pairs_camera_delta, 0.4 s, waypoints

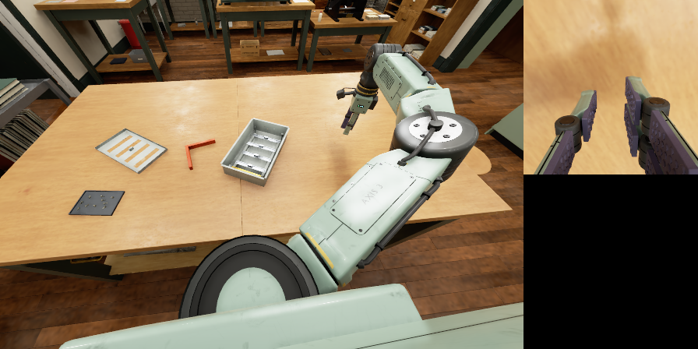R 342 -187 696, 0 59 81, 36 -75 55, 26. Base. Head -8 54. Camera 1328, 0 -59 -81

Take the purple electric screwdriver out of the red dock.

position x=+0 y=+0 z=+0 rotation rx=-0.1 ry=+0.0 rz=+0.2 | base forward=-6 left=-34 turn_left=+0.0
